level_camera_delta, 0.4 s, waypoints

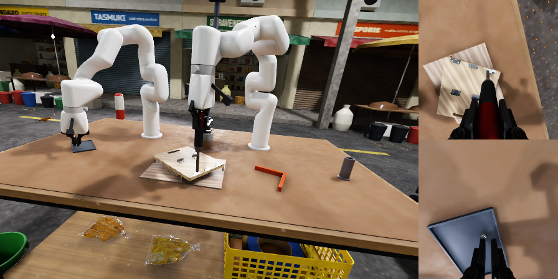R -616 346 884, -13 99 10, -93 -8 -37, 8. L -21 153 642, 0 100 -1, -47 -1 -88, 30. Camera 391, 2 32 95, 100 -7 0

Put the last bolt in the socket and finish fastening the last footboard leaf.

R496502502510449498501 L500504501500500500486
